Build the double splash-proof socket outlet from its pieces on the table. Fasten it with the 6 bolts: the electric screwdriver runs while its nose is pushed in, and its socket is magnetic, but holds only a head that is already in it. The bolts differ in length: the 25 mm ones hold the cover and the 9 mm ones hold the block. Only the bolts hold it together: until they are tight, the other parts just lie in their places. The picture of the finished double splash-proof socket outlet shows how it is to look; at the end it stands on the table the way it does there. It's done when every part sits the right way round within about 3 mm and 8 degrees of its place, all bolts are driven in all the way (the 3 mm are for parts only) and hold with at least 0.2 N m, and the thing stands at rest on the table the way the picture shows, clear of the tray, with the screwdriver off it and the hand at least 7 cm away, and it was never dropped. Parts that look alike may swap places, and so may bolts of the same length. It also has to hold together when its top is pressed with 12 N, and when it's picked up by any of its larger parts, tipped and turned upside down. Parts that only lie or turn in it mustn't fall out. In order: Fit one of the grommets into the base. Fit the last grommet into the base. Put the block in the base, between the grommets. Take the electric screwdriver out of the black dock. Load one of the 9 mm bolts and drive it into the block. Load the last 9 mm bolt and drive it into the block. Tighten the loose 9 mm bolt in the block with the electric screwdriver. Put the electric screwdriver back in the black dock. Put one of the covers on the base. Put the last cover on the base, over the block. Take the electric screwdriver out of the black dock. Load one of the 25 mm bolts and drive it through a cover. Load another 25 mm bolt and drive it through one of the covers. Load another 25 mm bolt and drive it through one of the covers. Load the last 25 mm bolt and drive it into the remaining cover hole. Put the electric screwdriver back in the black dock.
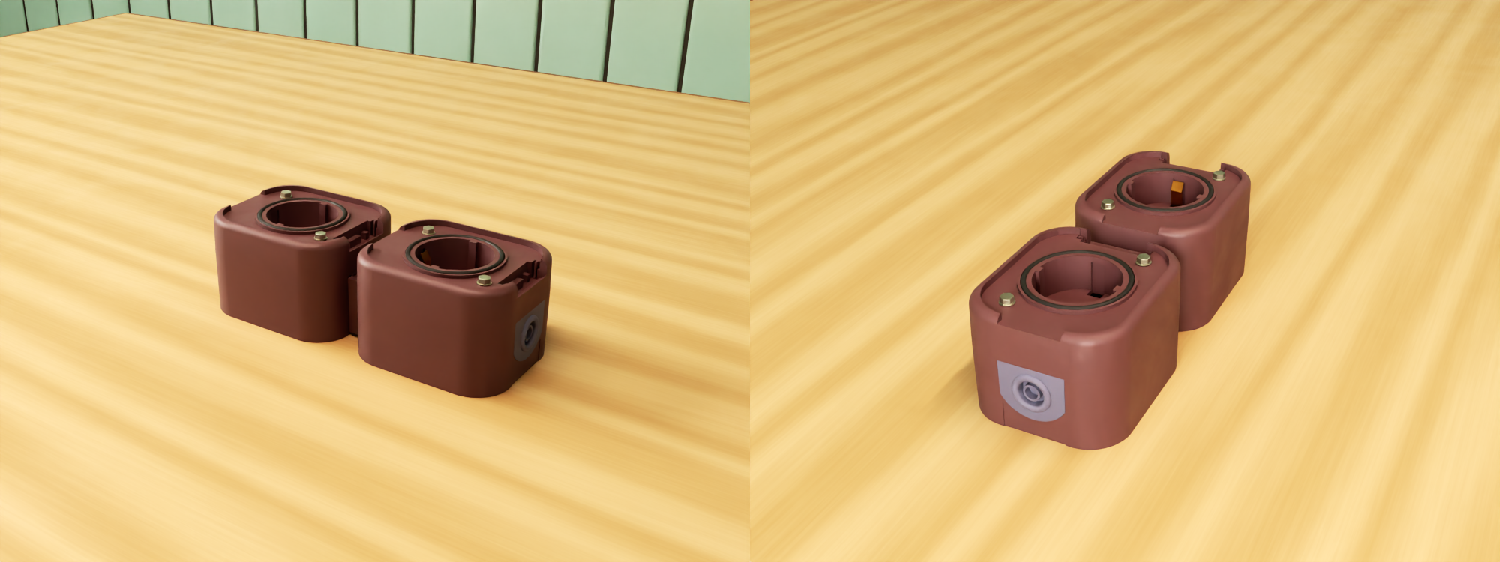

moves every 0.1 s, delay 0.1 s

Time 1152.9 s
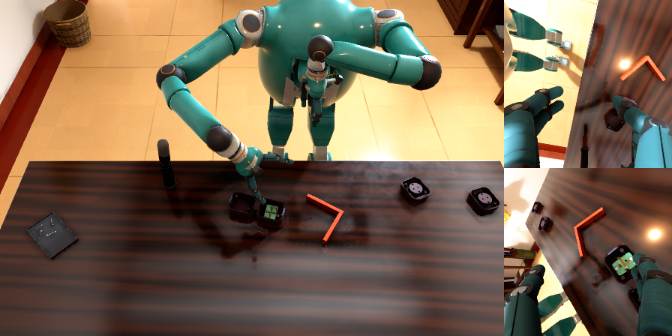C550 R517754454569572494440553441126t500426646i512573647m488573647e436711520 L546727501501600501518501402071t500545646i512456647m488456647e618683494

hold
hold
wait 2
Rm500499500 L503499499500499500500t500503500i500497500m500497500
L509496498500498500500e511488504
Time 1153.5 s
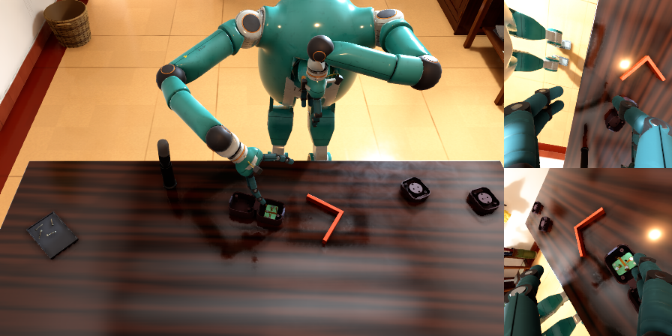C550 R517754454569572494440553441126t500425645i512574647m488574647e436711520 L546727501501600501518501402071t500545646i512456647m488456647e618683494

Rt500503501i500499500 L519496495500497500500t500505500i500495500m500495500
Rt500507502i500496501m500496501 L531502491500496500500e533495506
Rt500512504i500491503m500492503 L540510488500496500500t500505500i500495500m500495500
Rt500519505i500485504m500485504 L544512487500496500500i500497500m500497500
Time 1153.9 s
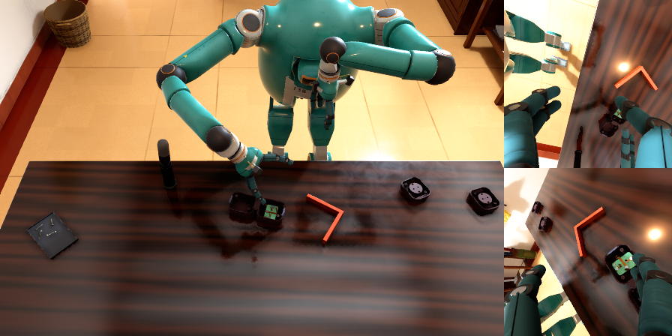C550 R517755454569572495440554441125t500429647i512572647m488571647e436711520 L556727498501600501523500403080t500549646i512452647m488452647e627680496

Rt500519504i500485504m500485504 L545513486500496500500t500504500i500496500m500496500
Rt500523502i500482503m500482503 L545516486500497500500
Rt500515500i500489501m500489501 L544517486500498500500t500503500i500496500m500496500
Rt500514499i500488500m500489500 L543520486500498500500
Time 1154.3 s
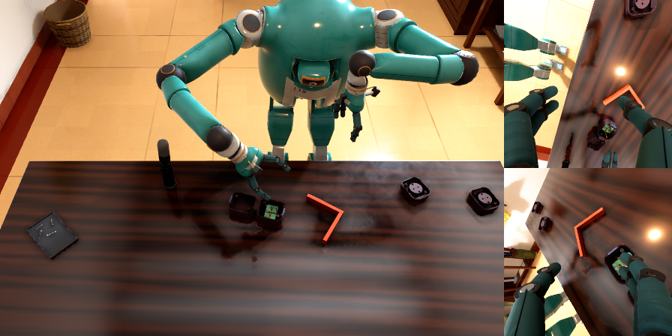C550 R517754454569572494440553440083t500453651i512553652m488553652e436711520 L576733492500600501528500404088t500553646i512448647m488448647e647684501

Rt500503498i500496499m500496499 L542521486500497500500t500503500i500497500m500497500
Rt500476495i500516495m500516495 L541521487500497499500
Rt500475495i500517495m500516495 L542521487500498499500t500503500i500497500m500497500
L542521486500498500500
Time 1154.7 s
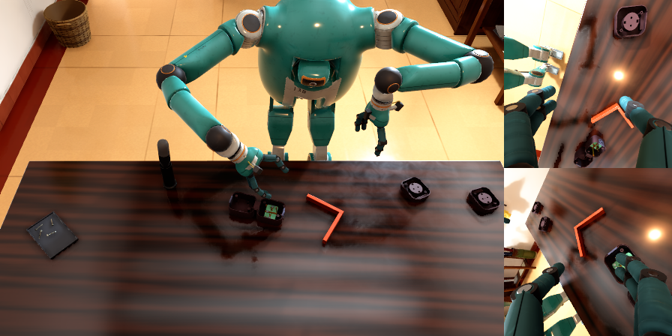C550 R517754454569572494440553441088t500448649i512554650m488554650e436711520 L594743486500600501532501405094t500556646i512445647m488445647e662689510

Rt500495498i500503498m500503498 L542522486500497500500t500503500i500497500m500497500
Ri500500499 L541522488499497500500
Rt500502500i500497500m500498500 L540523489500497500500t500503500i500497500m500497500e519502522
Ri500498500 L540523488500497500500i500498500
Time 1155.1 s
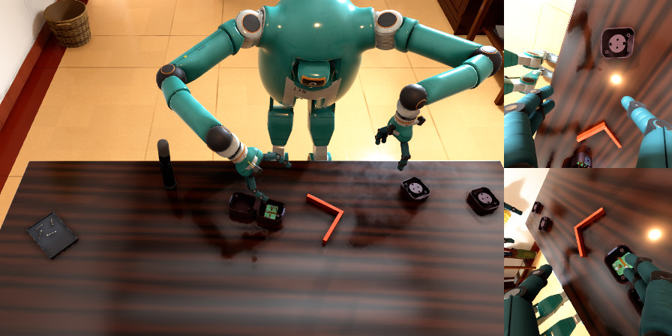C550 R517754454569572494440553441106t500438646i512561647m488561647e436711520 L613752480500600501535501407100t500559646i512442647m488442647e674693520

Rt500503500i500499500m500499500 L539525488499498500500
Rt500509501i500495501m500495501 L538528488500497499500
Rt500517501i500489501m500489501 L536529488500496500500
Rt500525500i500481502m500481502 L532532490499496500500
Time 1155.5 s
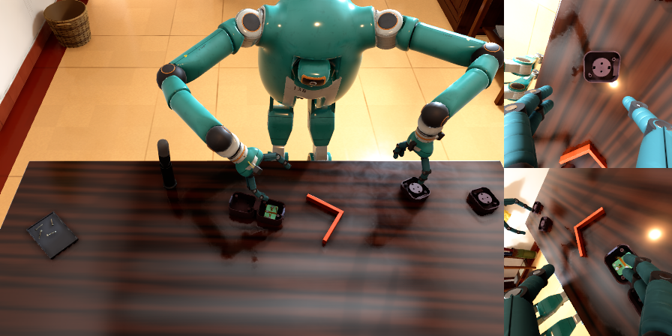C550 R517754454569572494440553441097t500444646i512558647m488558647e436711520 L630764475500600501540501408103t500561646i512441647m488440647e679695527

Rt500519500i500486501m500485501 L525530493499497500500
Rt500510499i500491500m500490500 L515522496499497500500
Rt500482499i500511498m500511498 L507513498
L502506499
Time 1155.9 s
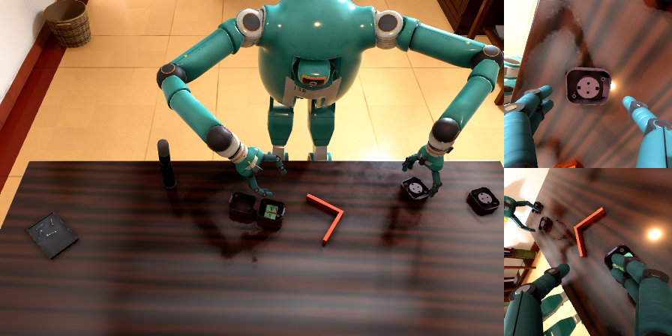C550 R517754454569572494440553441061t500464646i512542648m488542648e436711520 L639775472500600501544501410103t500561646i512441647m488440647e682699530

hold
Rt500493499 L500500500
hold
hold
hold
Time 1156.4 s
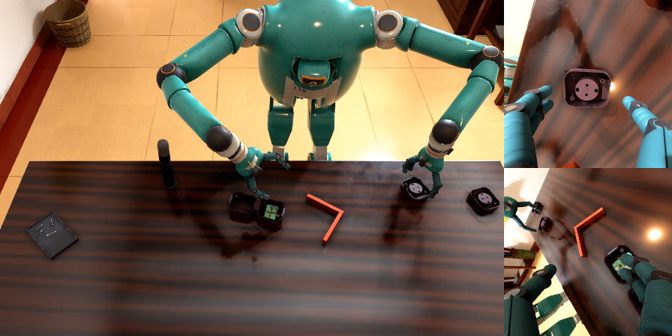C550 R517754454569572494440553441095t500444645i512555647m488555647e436711520 L639776472500600500544500410103t500561646i512441647m488440647e682699530

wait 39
L500505501
L500512502t500499500m500501500
L500518502
L500519501m500500499
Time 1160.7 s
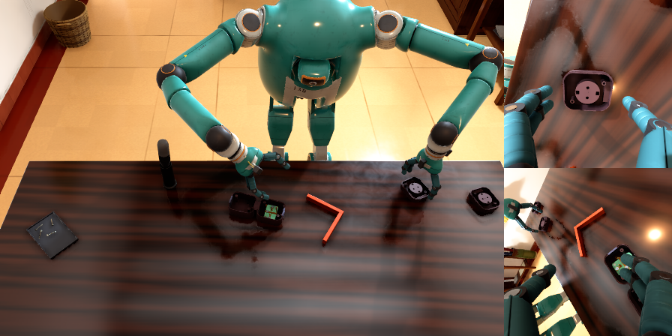C550 R517754454569572494440553441095t500444645i512555647m488555647e436711520 L640780472500600500544500410103t500560646i512441647m488441647e682700530

L500517501t500497500i500501500m500501500e498505496
L501513501t500494501i500504501m500503501
L500507500500500500500t500501500i500501500m500501500
Lt500502500
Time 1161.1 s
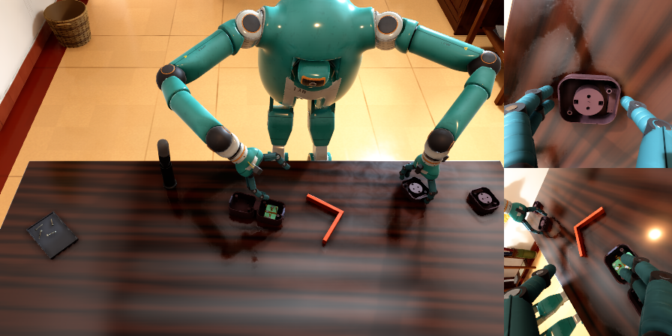C550 R517754454569572494440553441095t500444645i512555647m488555647e436711520 L640786473500600500544500410097t500556646i512442647m488442647e681703529

L500501500t500503499m500499499
hold
Lm500499500
hold
Lt500497500m500502500
Lt500489500i500509500m500511500
Lt500488500i500511500m500512500
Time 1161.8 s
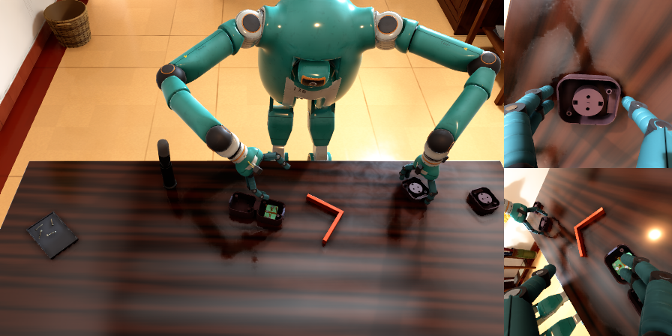C550 R517754454569572494440553441095t500444645i512555647m488555647e436711520 L640787473500600500544500410100t500559645i512442647m488442647e681703529

Li500511500m500505500
Lt500501500i500504499m500505500
Lt500505500i500500499m500502500
Lt500501501i500502500m500505500
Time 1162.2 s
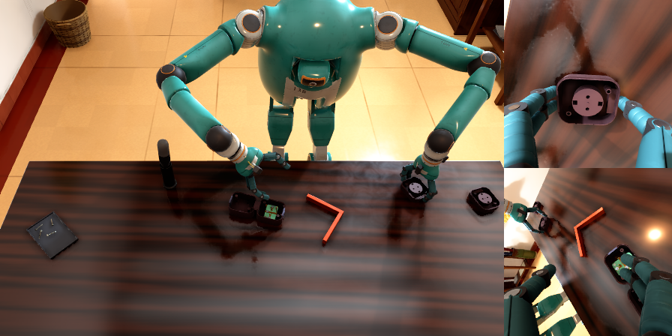C550 R517754454569572494440553441095t500444645i512555647m488555647e436711520 L640787473500600500544500410083t500550645i512450647m488450646e681703529

Lt500495501i500504501
Lt500491500i500508500m500509500
hold
Li500507500m500509500
hold
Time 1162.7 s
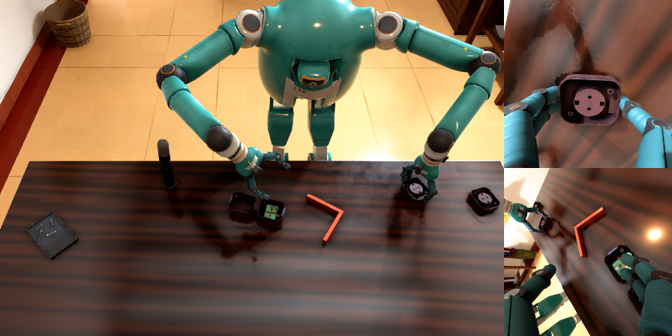C550 R517754454569572494440553441095t500444645i512555647m488555647e436711520 L640787473500600500544500410081t500552646i512453647m488454647e681703529

hold
Lt500492500m500507500
Li500505500
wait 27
R500498501499499498500 L500498500
R500495501499498496500 L500493500
R501492503498497493500 L498482501
R503489505497497491500 L495473502500502502500
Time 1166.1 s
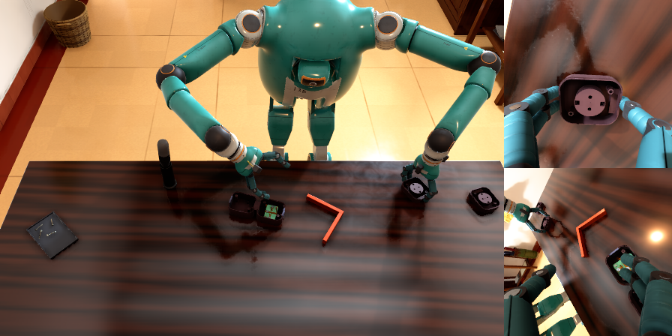C550 R517753454571570495442555439095t500444645i512555647m488555647e435712521 L640785473500600500544500410081t500552645i512454647m488454647e681703529

R504488507496496490500 L491467502499509509500
R505488509495496489500 L487465502498515516500
R507490512496496489500 L480468501497519520500
R509491514496496489500 L475473500496521522500
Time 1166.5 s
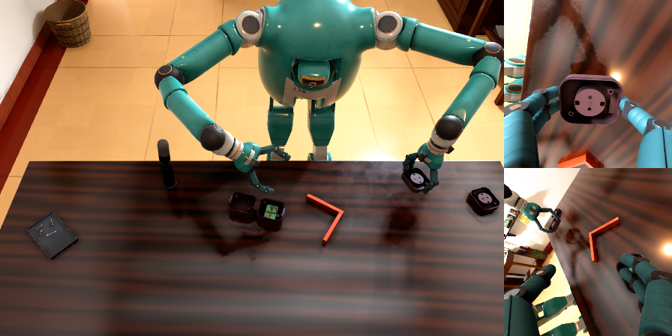C550 R519748457581558495454558433095t500444645i512555647m488555647e433715524 L636772473487599499533504406081t500552645i512454647m488454647e684697534

R510492514496497489500 L471476500494520522500
R511492515496497490500 L467477501491520523500
R512492515496497490500 L464478503489519523500
R513493514496497490500 L461478504488518523500
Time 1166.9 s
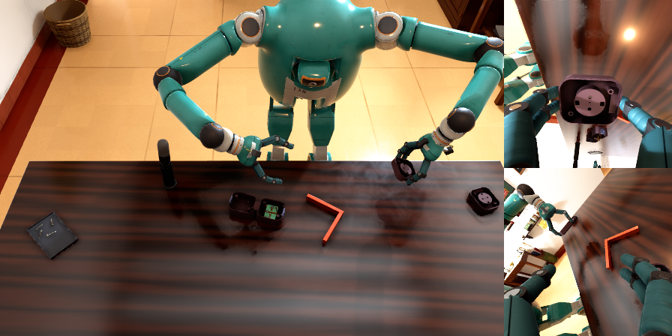C550 R524743464589545496467560427095t500444645i512555647m488555647e431720529 L622760474455589500501500400081t500552645i512454647m488454647e686696537

R513495514496498490500 L459480504487517522500
R514495513496498491500 L458482503486516522500e499512498
R515496513496498491500 L456484503484515523500
R515497513496498491500 L454485503482513523500
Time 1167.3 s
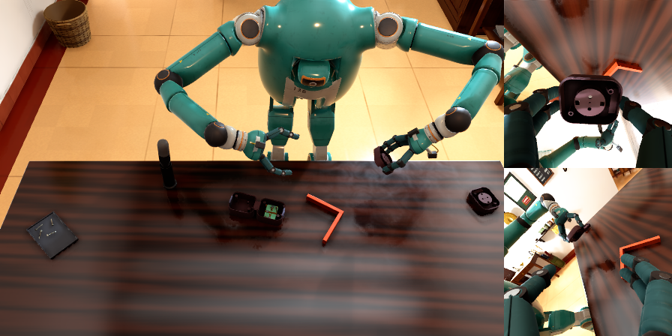C550 R530740470595531497478559422095t500444645i512555647m488555647e430726532 L604751475428570500479477405081t500552645i512454647m488454647e686701537

R516499512496498491500 L455488504482511523500
R517497510496498491500 L457487503481510523500
R519499509496499490500 L457489503479509523500
R519499507496499490500 L457490503479506522500
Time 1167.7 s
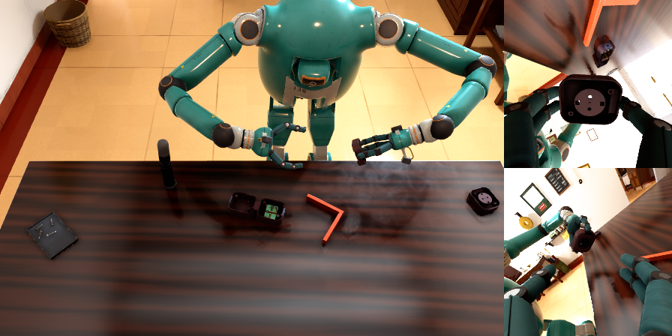C550 R537739475598518498489556418095t500444645i512555647m488555647e433734534 L583744477409541499476445420081t500552645i512454647m488454647e683714535

R518499505496499491500e511520498 L459492502480504521500
R517499504496499492500 L464493501481503520500
R513500502497499494500 L475495501486502515500
R507499501498500496500 L485495501491501509500
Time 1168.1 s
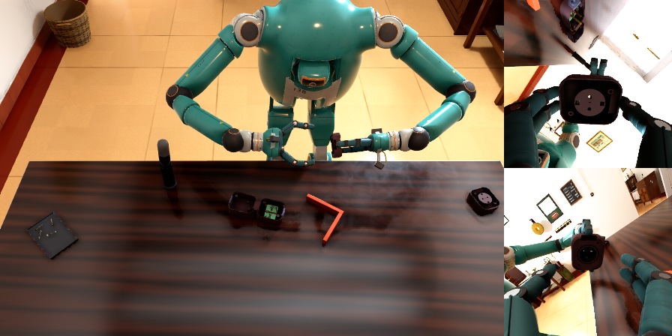C550 R545738477600504499497552415095t500444645i512555647m488555647e438743534 L565740478400509499493418443081t500552645i512454647m488454647e674737533

R503501501 L493498501496500504500
hold
hold
hold
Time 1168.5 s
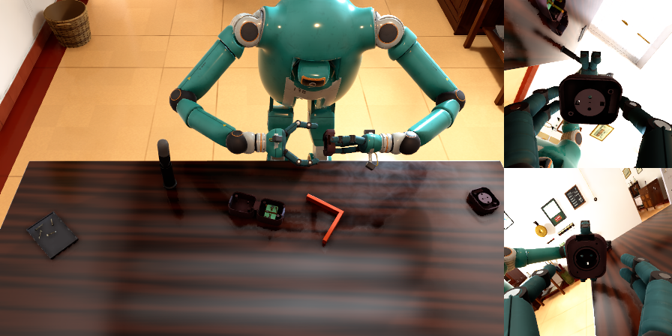C550 R547738478600500499499550414095t500444645i512555647m488555647e440746534 L561738478400501499500413450081t500552645i512454647m488454647e670743533

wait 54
R504500500500499500500
R508500501t500502500i500498500m500498500
R513500501
R516499501500499500500t500503500i500497500m500497500
